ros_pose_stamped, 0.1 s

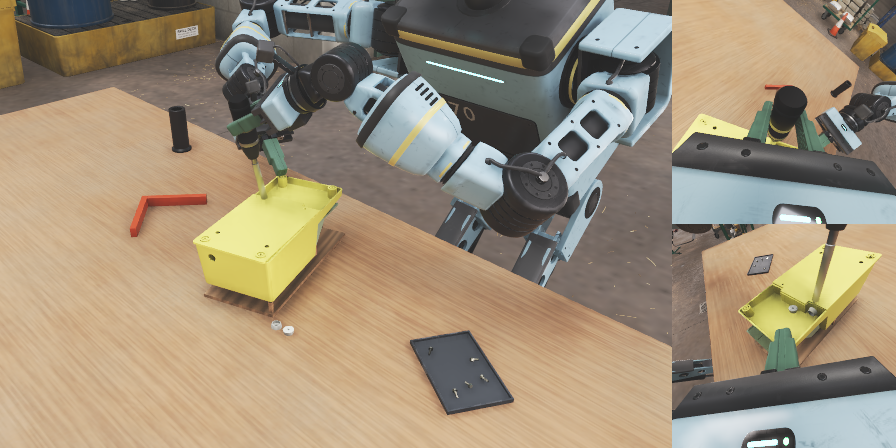R 455 -191 127, 29 83 -48, 95 -32 2, 0. L 569 -144 265, 27 -82 -51, -88 -42 20, 32. Base. Camera 1160 668 656, -61 -61 -51, -71 70 0
right_pose: {position: {x: 0.4551, y: -0.1914, z: 0.1274}, orientation: {x: -0.697, y: -0.504, z: -0.420, w: 0.290}}
right_gripper: {position: 0.0000}
left_pose: {position: {x: 0.5688, y: -0.1438, z: 0.2650}, orientation: {x: 0.760, y: -0.421, z: 0.364, w: 0.335}}
left_gripper: {position: 0.0325}
base: {forward: 0.0000, left: 0.0000, turn_left: 0.000}

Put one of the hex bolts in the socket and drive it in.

right_pose: {position: {x: 0.4547, y: -0.1905, z: 0.1098}, orientation: {x: -0.706, y: -0.508, z: -0.402, w: 0.288}}
left_pose: {position: {x: 0.5695, y: -0.1475, z: 0.2632}, orientation: {x: 0.762, y: -0.425, z: 0.363, w: 0.327}}
left_gripper: {position: 0.0225}
base: {forward: -0.0001, left: 0.0000, turn_left: 0.000}
